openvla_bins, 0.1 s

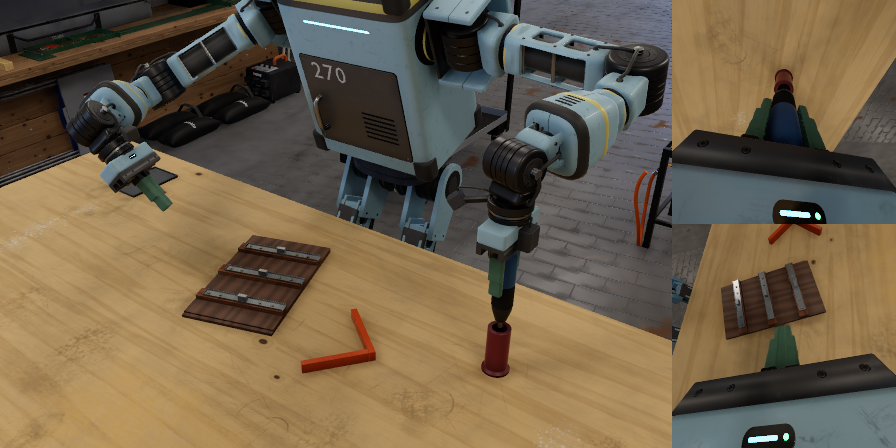R -341 -41 1416, 66 74 9, -41 46 -79, 0. L 267 93 1141, 3 87 50, 63 -40 66, 35. Base. Camera 836, -3 -87 -50

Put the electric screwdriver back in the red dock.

128 128 128 128 128 128 0 128 129 129 128 128 128 1 128 128 128
